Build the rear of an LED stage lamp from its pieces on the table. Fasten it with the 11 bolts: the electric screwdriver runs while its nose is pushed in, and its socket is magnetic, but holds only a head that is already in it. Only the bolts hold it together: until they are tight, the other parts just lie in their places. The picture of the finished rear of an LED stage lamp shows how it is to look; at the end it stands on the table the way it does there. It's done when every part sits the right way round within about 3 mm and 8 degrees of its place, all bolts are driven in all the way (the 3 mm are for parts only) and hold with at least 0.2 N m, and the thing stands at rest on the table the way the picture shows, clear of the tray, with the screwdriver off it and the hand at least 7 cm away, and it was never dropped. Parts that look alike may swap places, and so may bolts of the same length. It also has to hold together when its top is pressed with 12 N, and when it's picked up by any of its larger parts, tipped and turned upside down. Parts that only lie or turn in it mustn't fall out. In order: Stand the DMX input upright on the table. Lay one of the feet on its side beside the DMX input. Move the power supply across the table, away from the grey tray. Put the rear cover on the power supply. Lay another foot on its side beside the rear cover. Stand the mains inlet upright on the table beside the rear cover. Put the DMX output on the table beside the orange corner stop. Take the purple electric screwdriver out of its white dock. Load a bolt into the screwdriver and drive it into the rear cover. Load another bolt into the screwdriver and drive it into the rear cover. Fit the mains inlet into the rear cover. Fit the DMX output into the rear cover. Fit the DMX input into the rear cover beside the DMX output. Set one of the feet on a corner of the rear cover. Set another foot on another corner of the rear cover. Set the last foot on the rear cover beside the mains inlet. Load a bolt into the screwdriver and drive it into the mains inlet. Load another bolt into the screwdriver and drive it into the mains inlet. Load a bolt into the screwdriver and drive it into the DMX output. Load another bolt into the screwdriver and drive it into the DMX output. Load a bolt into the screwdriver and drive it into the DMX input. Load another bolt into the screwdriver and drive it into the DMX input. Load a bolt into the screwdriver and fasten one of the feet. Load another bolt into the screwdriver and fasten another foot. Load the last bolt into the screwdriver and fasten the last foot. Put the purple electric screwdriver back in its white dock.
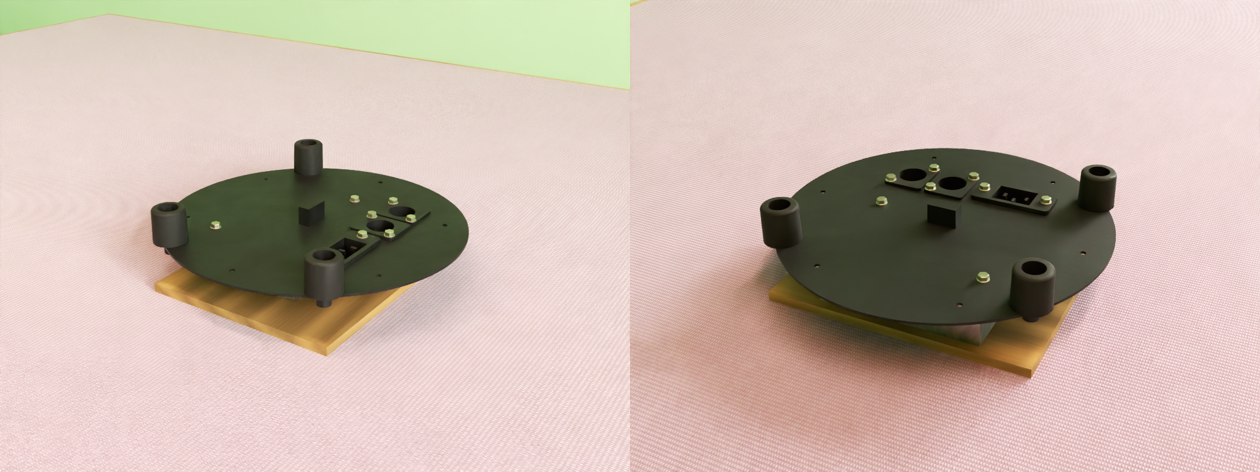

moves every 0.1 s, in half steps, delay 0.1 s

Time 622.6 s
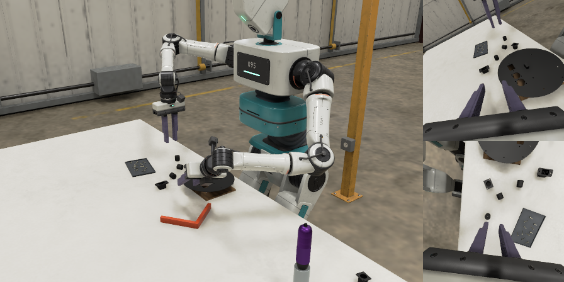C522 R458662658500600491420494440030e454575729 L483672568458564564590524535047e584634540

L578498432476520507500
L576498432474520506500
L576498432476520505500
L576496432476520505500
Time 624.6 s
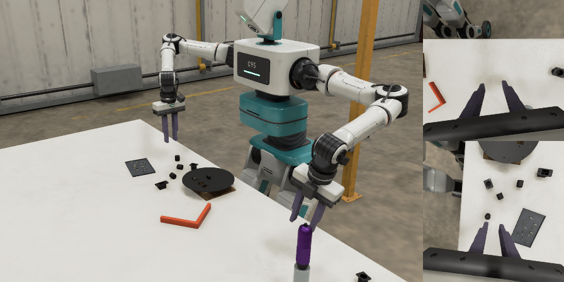C522 R458662658500600491420494440030e454575729 L565666491489598519570521432047e626584532

L579492428483528494500
L578494430483528492500
L576494432483526492500
L573494433483526492500
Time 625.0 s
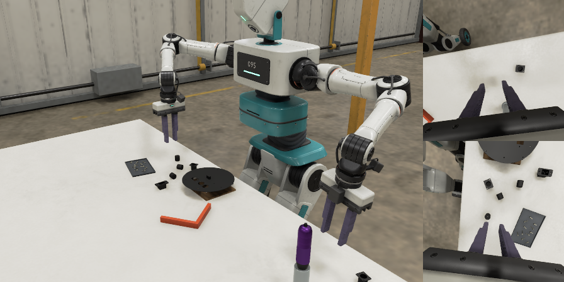C522 R458662658500600491420494440030e454575729 L582664475496600508555509417047e627579532

L568500438485526492500
L558508448488524491500
L535522467491514494500
L513534487
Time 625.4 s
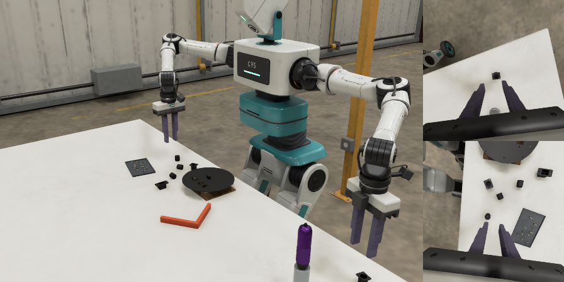C522 R458662658500600491420494440030e454575729 L594666464502600499541499409047e626582532

L505542495
L500544498
L500538498
L500528498
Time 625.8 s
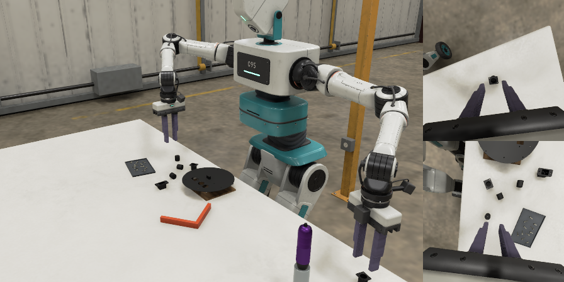C522 R458662658500600491420494440030e454575729 L595676463502600499541498409047e626589532

L500514500
L500504500
hold
hold
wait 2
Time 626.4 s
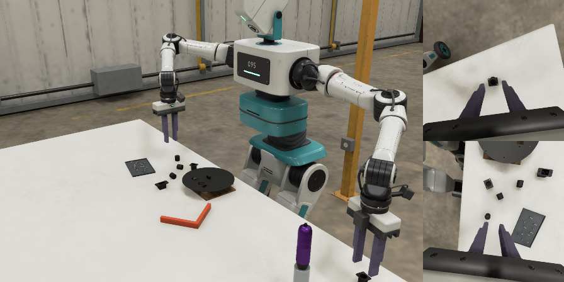C522 R458662658500600491420494440030e454574729 L595677463502600499541498409047e625590532

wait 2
L500510502
L501522502
L502530500
L500528498
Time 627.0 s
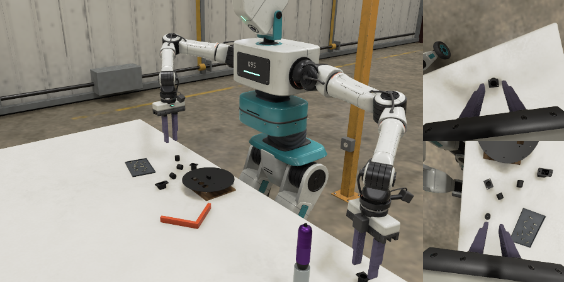C522 R458662658500600491420494440030e454574729 L595682464502600499541498409047e625593532

L500528500
L502528500
L502518500
L500506500
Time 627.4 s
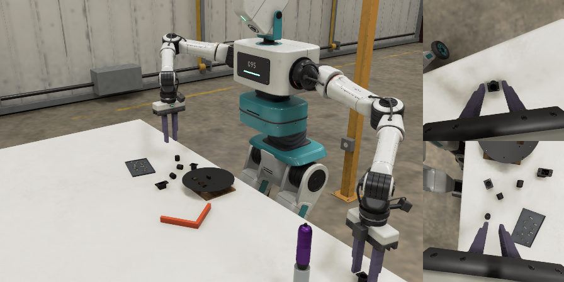C522 R458662658500600491420494440030e454574729 L595687464502600499541498409047e624596532

hold
L500500500500502500460
L500500500500502500460
L500500500500500500460
hold
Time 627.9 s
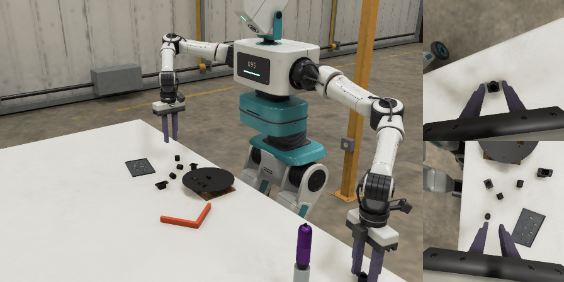C522 R458662658500600491420494440030e454574729 L595687464502600499540498409047e624597532

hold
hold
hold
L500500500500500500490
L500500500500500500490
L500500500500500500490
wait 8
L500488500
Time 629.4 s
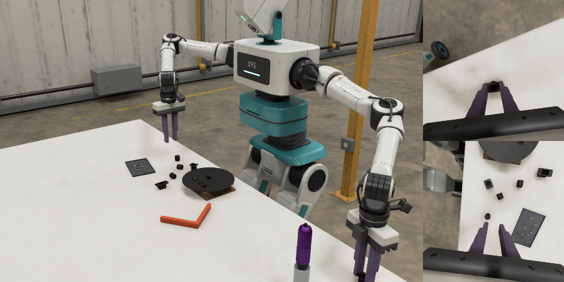C522 R458662658500600491420494440030e454574729 L595687464502600499540498409030e624597532

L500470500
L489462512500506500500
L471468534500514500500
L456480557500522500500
